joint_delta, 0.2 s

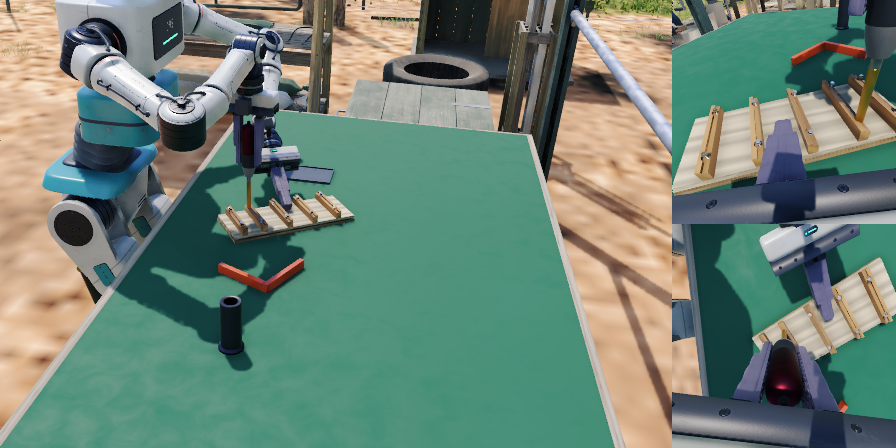R joints 74 35 -71 120 -97 105 -1, 364 -116 920, 0 1 -100, 99 -11 0, 33. L joints 65 33 -111 103 -25 -17 -88, 450 -71 791, 41 -79 -45, -89 -45 0, 0. Torso joints 346. Base. Camera 729 -1654 1598, -9 88 -47, 99 13 6

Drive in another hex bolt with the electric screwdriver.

R499500498499498500499467 L506493487493512499500500 B500500500
